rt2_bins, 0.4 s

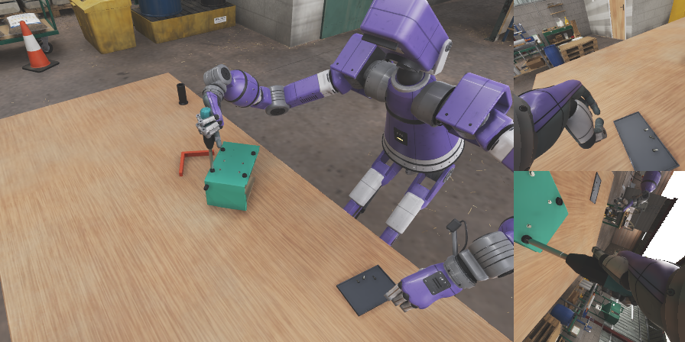R 662 -299 285, 93 8 -35, -12 99 -9, 0, tips 64 96 79, 21 34 80, 5 31 73, -11 24 54. L 511 332 135, -7 -34 -94, -98 19 0, 1, tips 17 -35 107, 18 -59 108, 7 -43 74, -10 -40 66. Base. Camera 1009 461 845, -46 -61 -65, -79 61 0

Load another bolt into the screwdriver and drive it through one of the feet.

0 129 129 126 128 128 128 255 128 128 128 128 128 128 128 128 128 128 128 128 128 128 128 128 128 128 251 128 128 128 128 128 128 128 128 128 128 128 128 128 128 128
